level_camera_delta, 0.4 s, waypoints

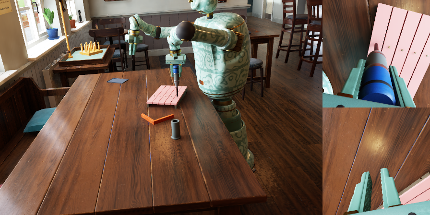R -222 413 1939, -20 98 -7, 76 20 62, 16. L 60 502 1669, 0 100 1, -96 0 29, 35. Base. Camera 683, -2 39 92, 100 6 0

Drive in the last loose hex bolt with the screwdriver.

R500500500 L500502500500500500490
